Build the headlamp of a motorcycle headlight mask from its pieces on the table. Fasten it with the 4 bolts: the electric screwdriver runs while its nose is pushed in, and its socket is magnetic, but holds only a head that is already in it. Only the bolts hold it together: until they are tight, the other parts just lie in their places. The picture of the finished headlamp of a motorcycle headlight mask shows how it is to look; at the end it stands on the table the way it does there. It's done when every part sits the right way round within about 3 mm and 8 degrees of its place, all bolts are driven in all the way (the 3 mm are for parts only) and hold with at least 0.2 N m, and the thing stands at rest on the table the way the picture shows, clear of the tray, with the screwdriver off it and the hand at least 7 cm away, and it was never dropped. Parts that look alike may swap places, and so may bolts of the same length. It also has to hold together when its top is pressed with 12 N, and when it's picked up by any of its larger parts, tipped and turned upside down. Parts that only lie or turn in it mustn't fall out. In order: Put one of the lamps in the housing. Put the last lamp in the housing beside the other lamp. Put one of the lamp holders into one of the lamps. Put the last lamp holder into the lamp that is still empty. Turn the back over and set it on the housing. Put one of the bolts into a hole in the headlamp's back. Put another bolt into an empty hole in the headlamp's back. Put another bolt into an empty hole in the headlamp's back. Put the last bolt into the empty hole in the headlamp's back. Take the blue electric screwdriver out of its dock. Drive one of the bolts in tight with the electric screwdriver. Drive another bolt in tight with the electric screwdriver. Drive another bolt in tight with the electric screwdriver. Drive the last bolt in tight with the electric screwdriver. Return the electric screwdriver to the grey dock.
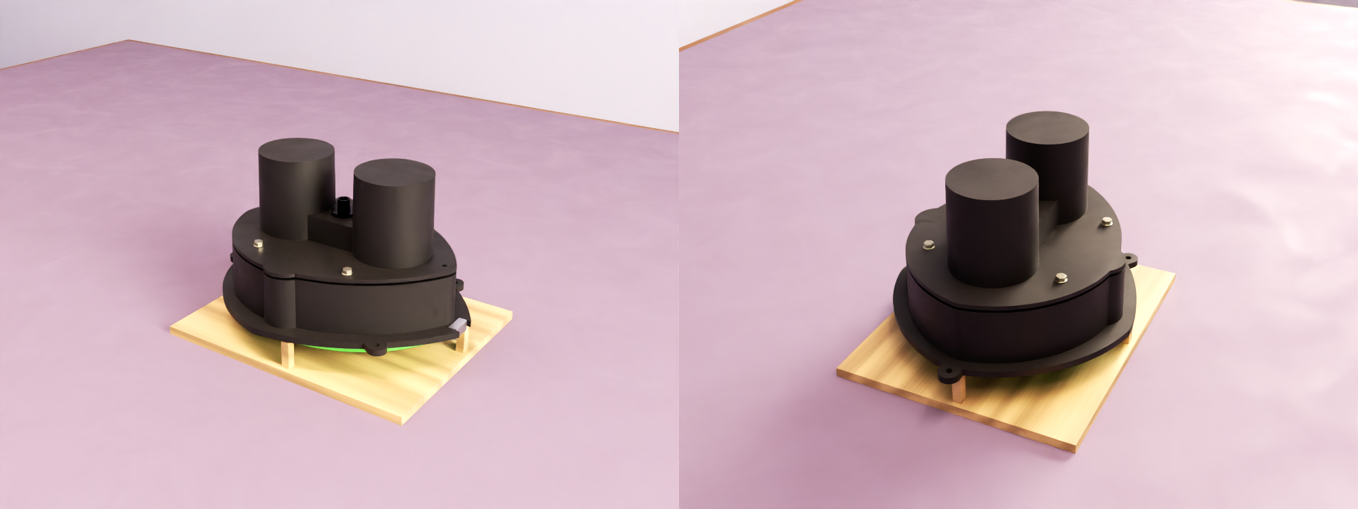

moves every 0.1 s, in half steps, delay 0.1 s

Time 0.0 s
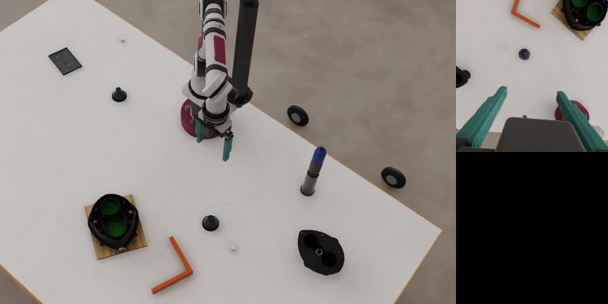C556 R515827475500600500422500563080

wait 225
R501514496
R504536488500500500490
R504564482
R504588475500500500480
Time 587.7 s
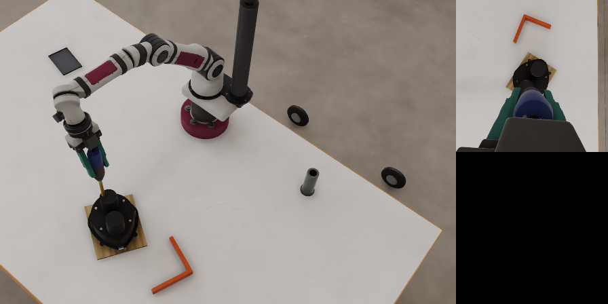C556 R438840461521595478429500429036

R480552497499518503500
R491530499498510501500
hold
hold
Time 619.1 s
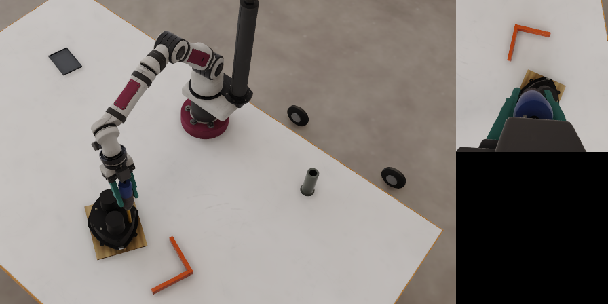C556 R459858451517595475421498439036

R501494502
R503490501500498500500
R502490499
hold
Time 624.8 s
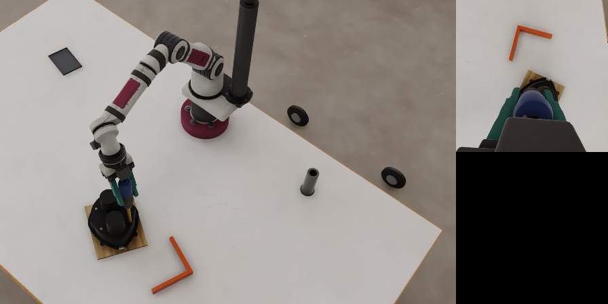C556 R459857451518595476423499436036

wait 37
R499488503
R498472507500502500500
R493460522
R482456545501504497500
R475466562501506497500
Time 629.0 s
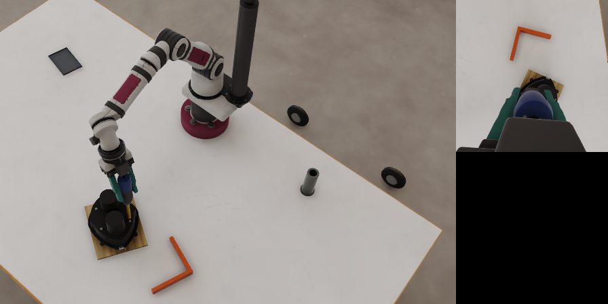C556 R458852453518595475422498437036

R476486570500506500500
R480504558500506500500
R488514538
R494514519
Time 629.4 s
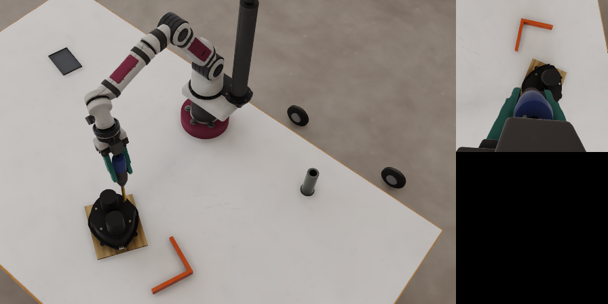C556 R454849465518595474419499441036

R498508507
hold
hold
hold
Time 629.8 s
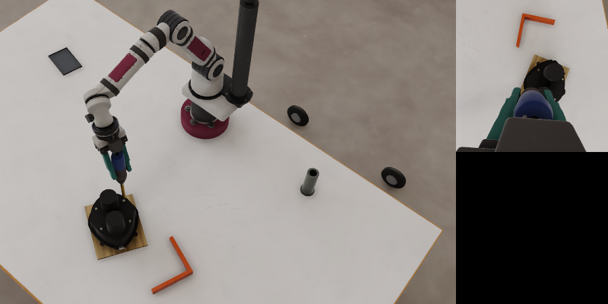C556 R453851467518595475419499441036

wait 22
R498500501
R497504499
R496508499
R497512499
R498512501
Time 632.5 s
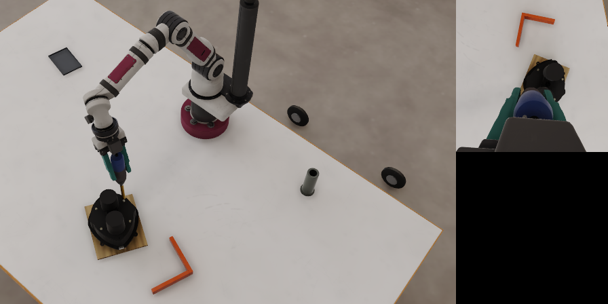C556 R452852467518595475419499441036

R498512501
R498510501
R500506500
R500504500
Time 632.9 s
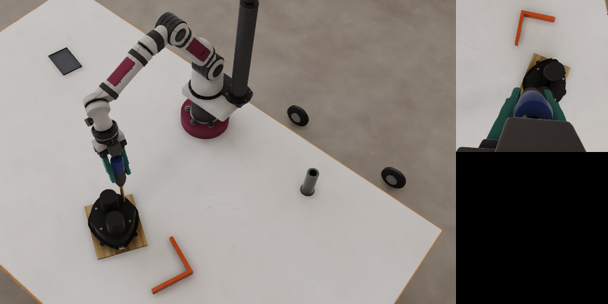C556 R452855467518595475419499441036

hold
hold
hold
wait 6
R500502500
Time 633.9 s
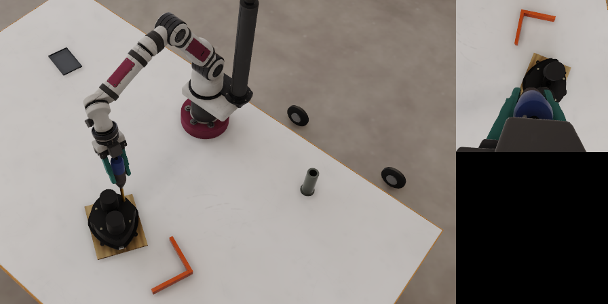C556 R452856467518595475419499441036

R500508500
R501510502
R501510502
hold
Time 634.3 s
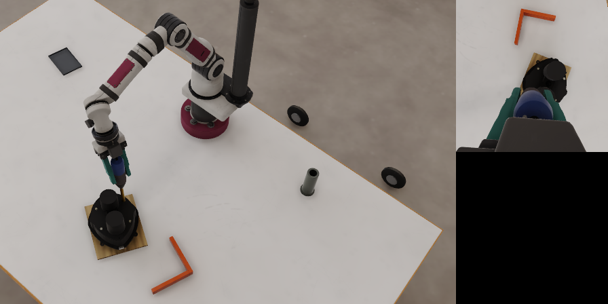C556 R452857467518595475419499441036

hold
R500506500
hold
R500508500
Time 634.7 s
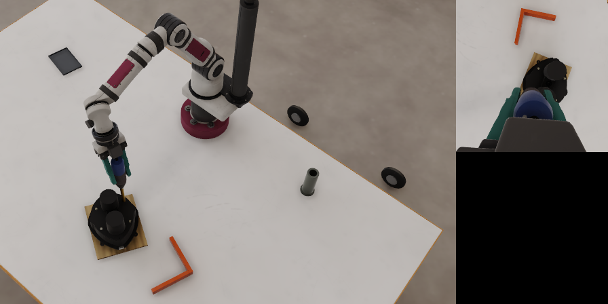C556 R452857467518595475419499441036

hold
hold
R500506500
R500508500
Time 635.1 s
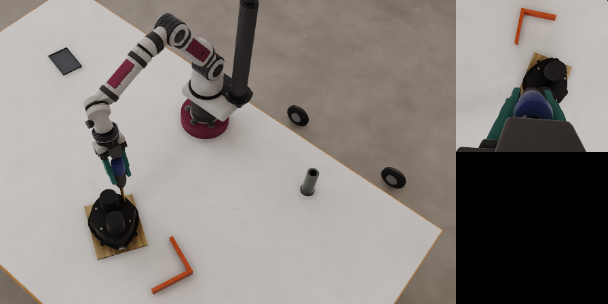C556 R452857467518595475419499441036

hold
hold
R500508500
hold
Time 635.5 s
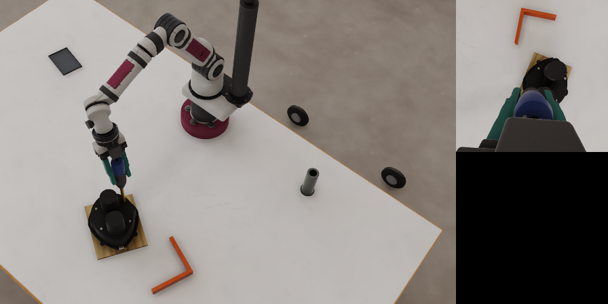C556 R452858467518595475419499441036

hold
hold
R500508500
hold
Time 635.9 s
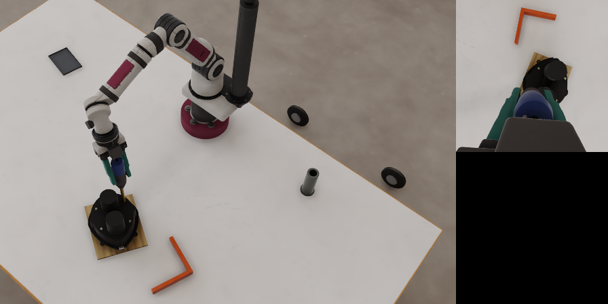C556 R452858467518595475419499441036

hold
hold
R500508500
hold
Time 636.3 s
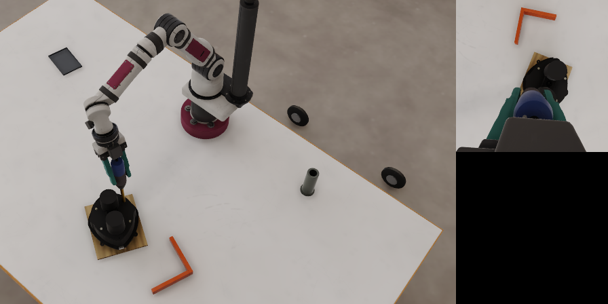C556 R452858467518595475419500441036

hold
R500508500
hold
hold
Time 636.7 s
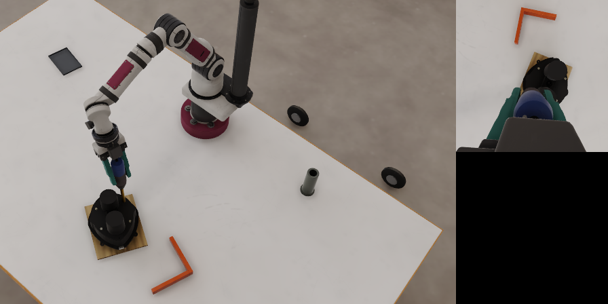C556 R452858467518595475419500441036

hold
R500508500
hold
hold
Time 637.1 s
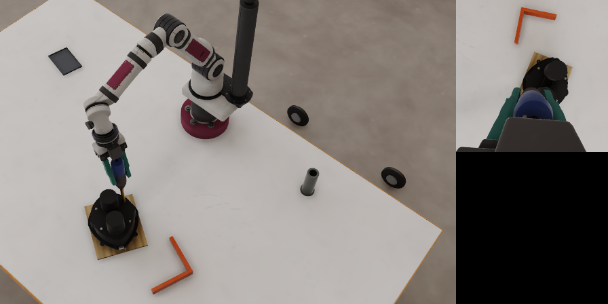C556 R452858467518595475419500441036

R500508500
hold
hold
hold
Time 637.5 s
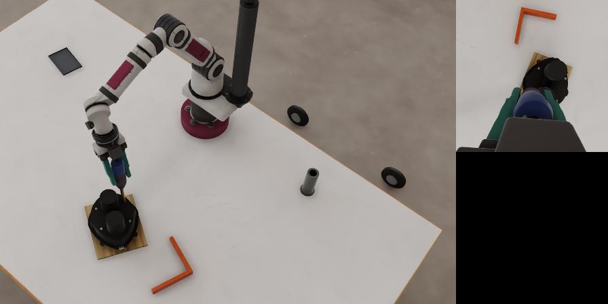C556 R452859467518595475419499441036

hold
R500508500
hold
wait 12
R500504500500496500500
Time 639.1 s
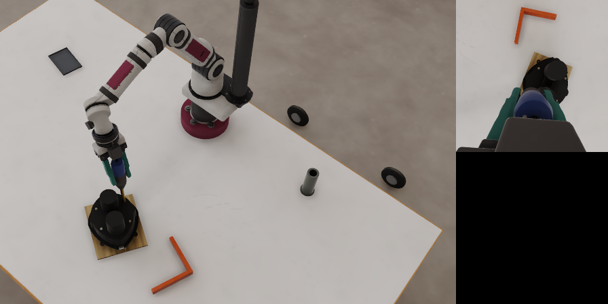C556 R452859467518595475419500441036

R502500499500490500500
R502496499
R502496499500496500500
R500494500
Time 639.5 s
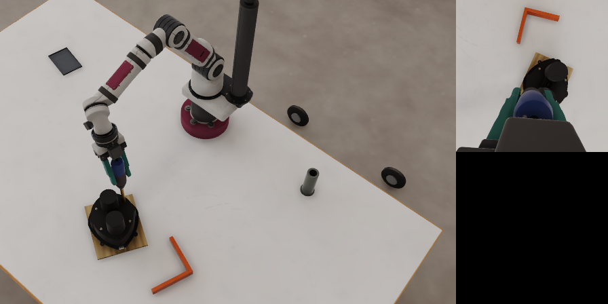C556 R452858467519595476422500438036

R500492500
R500490500
hold
hold
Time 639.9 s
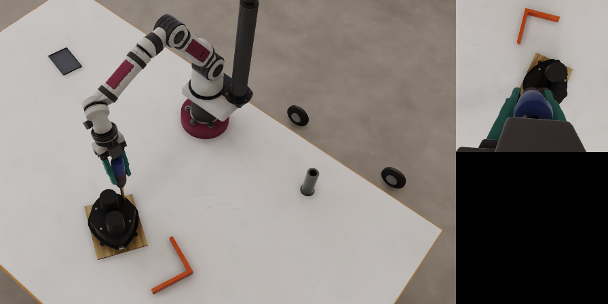C556 R452857467519595476422500437036

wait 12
R500488500
R497470499
R496446495
R492428488
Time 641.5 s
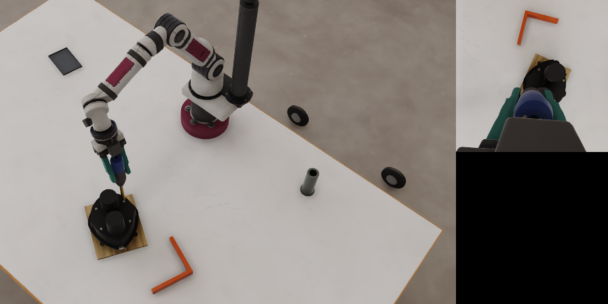C556 R452853467519595476422500437036

R486418473500502500500
R480416456
R470432440498502501500
R463458430498504501500
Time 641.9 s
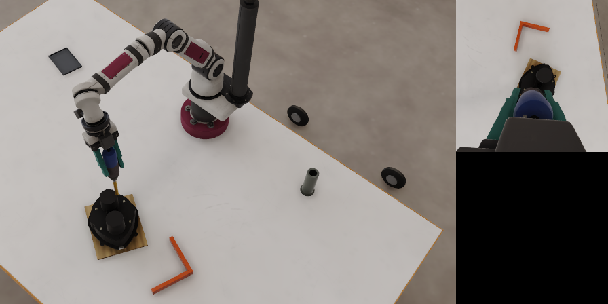C556 R449836461519595476421500438036

R458496428498504501500
R456534429499504503500
R464562441498504501500
R475576460
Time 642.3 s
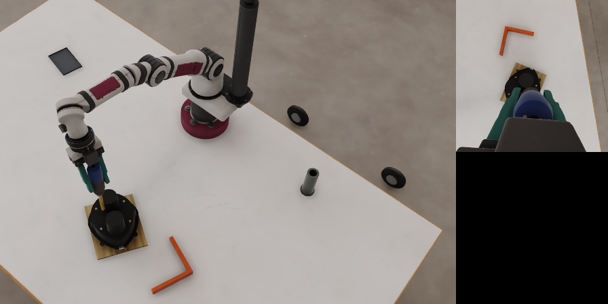C556 R440837447517596476420500440036

R484570480498502501500
R491554493
R496532499
hold
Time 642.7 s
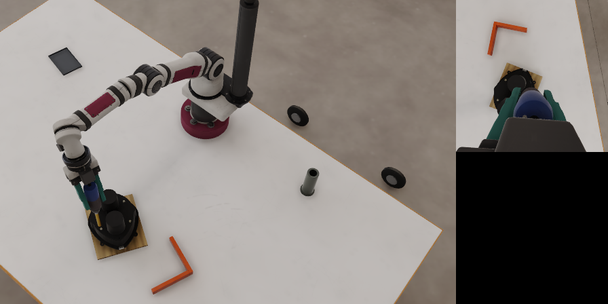C556 R438851443517595475419499441036

hold
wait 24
R500500500
R503504501
R503508503
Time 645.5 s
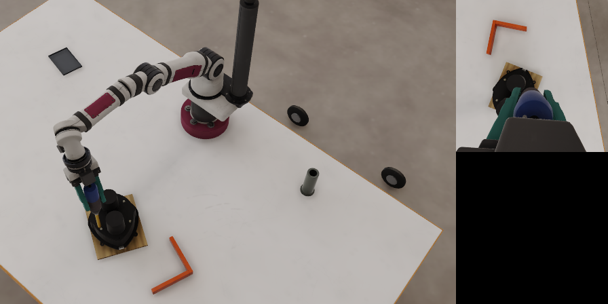C556 R438852443517595475419499441036

R503508503
R503510501
R503508501
R501506502
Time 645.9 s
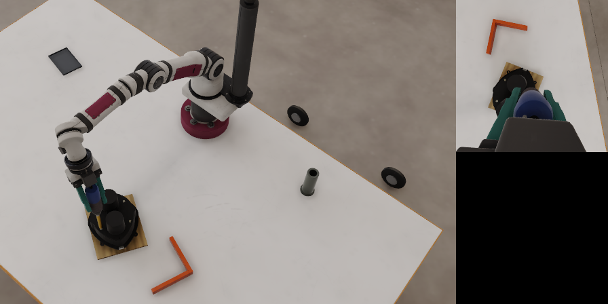C556 R438854443517595475419499441036

R501504502
R500502500
R500500500
hold
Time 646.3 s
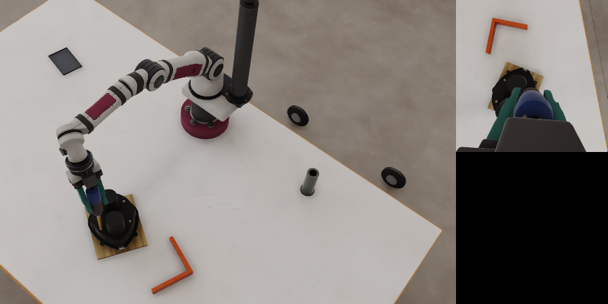C556 R439855443517595475419499441036

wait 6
R500500500
R500504500
R500508500
R500512500
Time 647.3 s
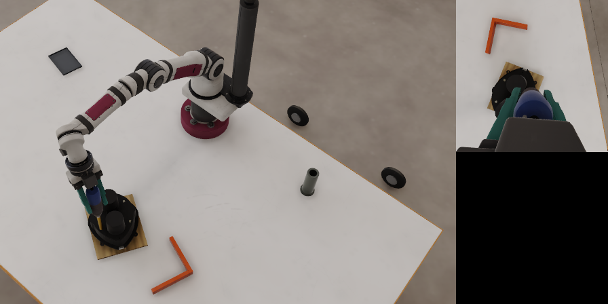C556 R438856443517595475419499441036

R500510500500500500500
hold
hold
R500506500
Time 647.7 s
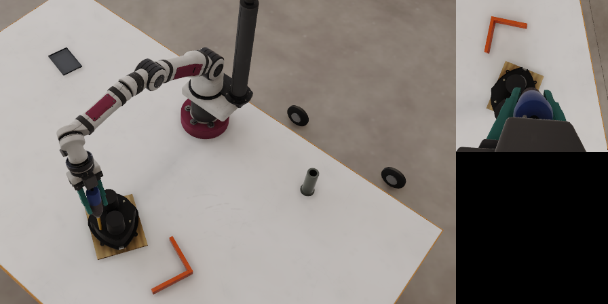C556 R438857443516595475419499441036

R500508500
R500508500
R500508500
R500508500
